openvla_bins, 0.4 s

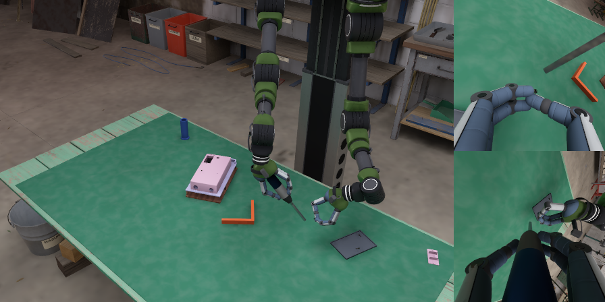R 201 151 1579, 60 75 27, 80 -55 -24, 26, tips 0 -22 145, 12 21 146, -12 21 146. L 331 261 1629, -63 74 21, -60 -65 47, 0, tips 0 3 128, 12 -3 130, -12 -3 130. Base. Camera 1231, -1 -84 -55

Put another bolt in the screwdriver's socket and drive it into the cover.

128 128 128 128 128 128 22 128 128 128 128 128 128 128 128 128 122 125 128 163 118 129 0 128 128 128 128 128 128 128 128 128 128 128 128
